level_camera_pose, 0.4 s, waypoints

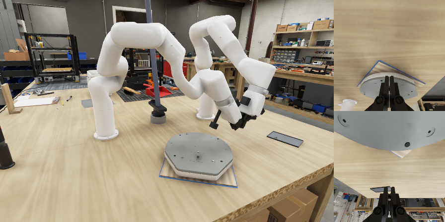R 316 334 754, 50 83 24, -43 0 90, 6. L 359 335 774, -32 93 -15, 43 0 -90, 2. Camera 456, 1 34 94, 100 -2 0
R579583439550583524457500590006 L590584444468593485543500410002

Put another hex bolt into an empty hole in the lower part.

R579583438550583524457500590004 L590584444468593485543500410017
